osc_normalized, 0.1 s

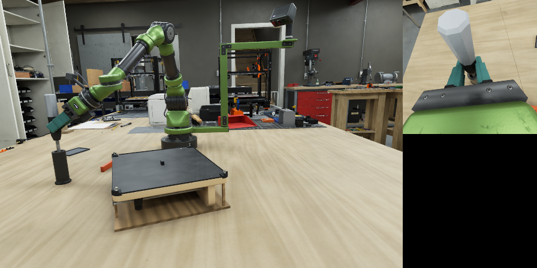R 398 -326 184, 8 -82 -57, -100 -10 0, 28. Camera 1141 149 301, -98 -4 -20, -3 100 -3

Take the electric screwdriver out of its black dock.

[0.004, 0.000, 0.095, 0.000, 0.000, 0.000, 0.99]
